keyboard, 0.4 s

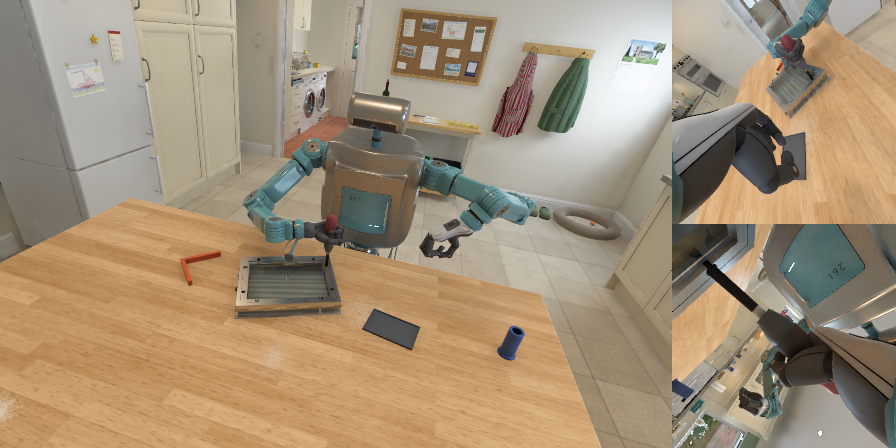R 89 560 923, 87 -1 -50, 49 -7 87, 0, tips 35 63 103, 20 36 69, 5 35 69. L 344 543 824, 1 100 -1, 100 0 9, 4, tips 18 -33 106, 18 -61 108, 7 -43 74. Base. Camera 1501, 5 48 87, 99 -10 0

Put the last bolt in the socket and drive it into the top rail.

R> f2
